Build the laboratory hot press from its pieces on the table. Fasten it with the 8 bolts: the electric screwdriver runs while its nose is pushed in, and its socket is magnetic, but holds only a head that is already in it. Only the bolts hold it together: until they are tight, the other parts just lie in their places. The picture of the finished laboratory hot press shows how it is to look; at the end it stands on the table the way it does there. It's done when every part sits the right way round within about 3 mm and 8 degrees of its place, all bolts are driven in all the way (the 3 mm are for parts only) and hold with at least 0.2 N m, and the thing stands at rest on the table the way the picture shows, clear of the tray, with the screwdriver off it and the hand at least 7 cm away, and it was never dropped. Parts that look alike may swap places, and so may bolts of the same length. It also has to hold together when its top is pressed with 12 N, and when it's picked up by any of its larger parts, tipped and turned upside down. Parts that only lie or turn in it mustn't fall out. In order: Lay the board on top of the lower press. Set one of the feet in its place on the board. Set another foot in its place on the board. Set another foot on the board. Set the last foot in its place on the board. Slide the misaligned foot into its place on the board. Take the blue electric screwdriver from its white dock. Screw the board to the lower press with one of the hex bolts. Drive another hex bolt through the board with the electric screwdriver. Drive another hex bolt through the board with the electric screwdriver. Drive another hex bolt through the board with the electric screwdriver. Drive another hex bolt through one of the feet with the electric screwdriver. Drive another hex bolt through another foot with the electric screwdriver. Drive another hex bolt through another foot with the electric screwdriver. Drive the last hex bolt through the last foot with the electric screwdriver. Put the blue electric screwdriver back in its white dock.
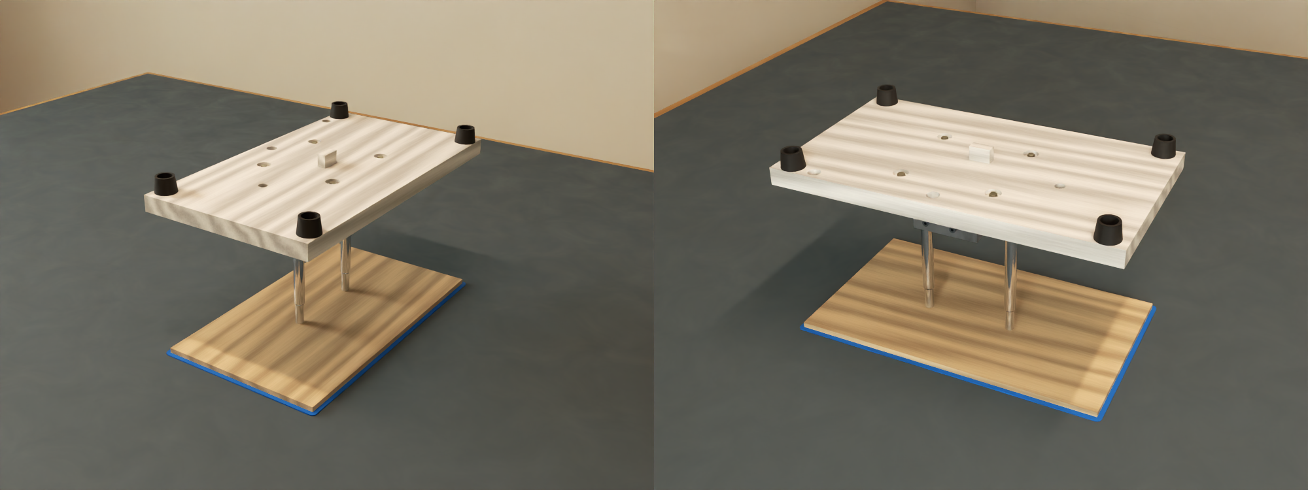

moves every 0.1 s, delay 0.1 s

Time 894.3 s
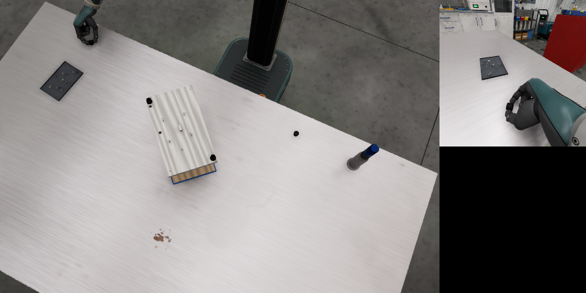C572 R371823467518584448405501469005t516533623i516564624m506543568r490541561l479540555e427728546

Rm500501498r500501498l500500498
Rm500501500r499501500l500501500
Rt500500501i499500500m500500502r499501501l500500501
Rt500499501i499501501m500500503r500500503l500499502
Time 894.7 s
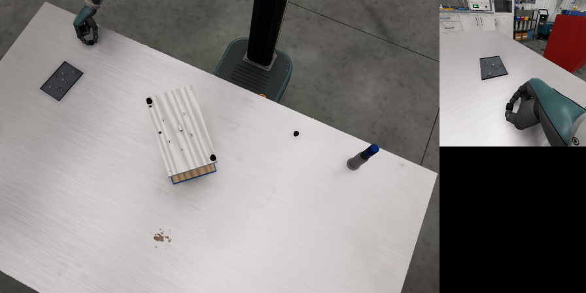C572 R371823467518584448405501469007t515532624i516564624m506544567r490541559l479541554e427728546

Rm500500503l500499502
Rt500495500i500501500m500500503r500499503l500499502
Ri500501500m500500503l500500502
Rr500500502
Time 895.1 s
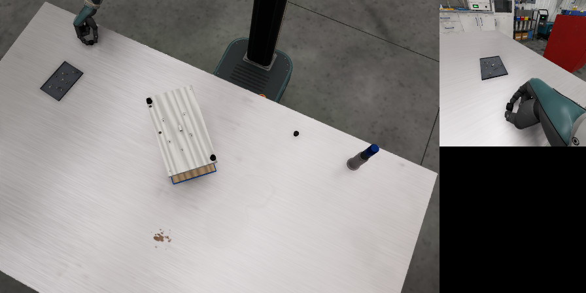C572 R371823467518584448405501469010t515529624i515566625m506543570r490540563l478540556e427728546

Rt500497500i500502500m500500502r500500502l500500502
Rt500497500m500500502r500500502
Rt500498500m500500502r500500502l500500502
Rm500500502r500500502
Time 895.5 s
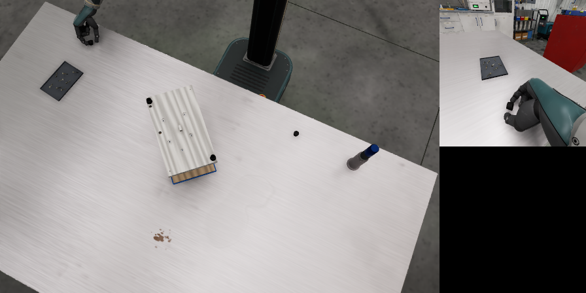C572 R371823467518584448405501469015t515526624i515568625m506543573r490540565l478540558e427728546

hold
Rl501499501
hold
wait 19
Rt500497500i500502500
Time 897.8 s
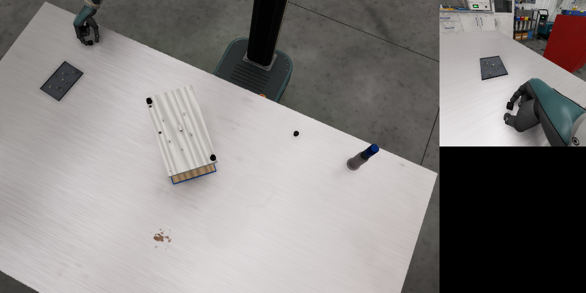C572 R371823467518584448405501469015t515526624i515568625m506543574r490540566l479539560e427728546

R503499500503500502500
R503498498508500503500
R504498498514499505500
R504497497518499507500
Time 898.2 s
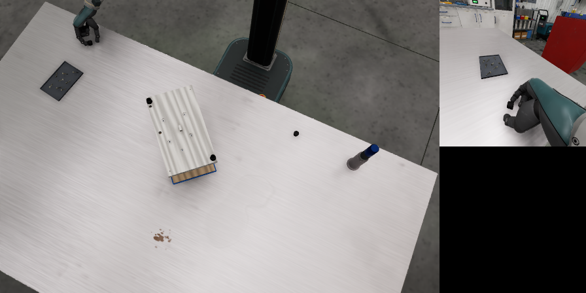C572 R371823467514589457405500468018t516523624i515570625m506543574r490540566l479539560e427727545

R504496496522499509500
R504496495526499510500
R504497494528499510500
R504499494529499511500
